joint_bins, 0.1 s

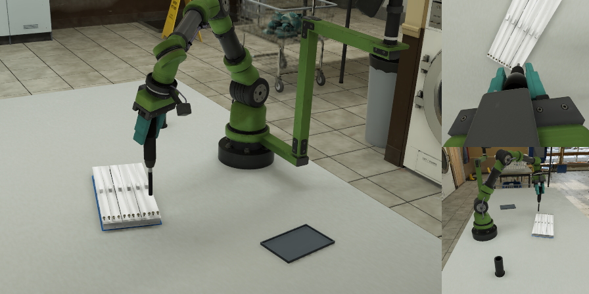R joints -13 28 32 81 -63 100 83, 409 197 981, 13 -30 -94, -91 -42 1, 37. Camera 950 1445 1538, -47 -79 -40, -87 50 3

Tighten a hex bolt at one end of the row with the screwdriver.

127 130 130 130 129 122 129 0
